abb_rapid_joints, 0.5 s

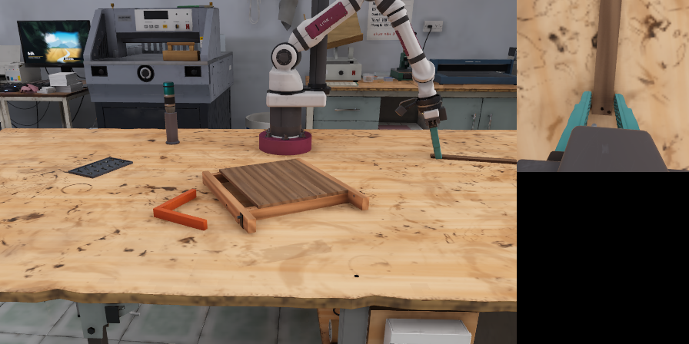R joints -79 46 105 -8 15 3, 95 455 14, 7 26 -96, 97 -25 0, 30. Camera 1349 -32 384, -94 -4 -33, -4 100 -1
MoveAbsJ [-78.7,45.8,105.1,-7.9,15.3,3.0], vmax, fine, tool0;
g_MoveTo 30.2;

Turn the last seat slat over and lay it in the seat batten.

MoveAbsJ [-78.7,44.5,103.6,-8.2,20.8,0.9], vmax, fine, tool0;
g_MoveTo 26.0;
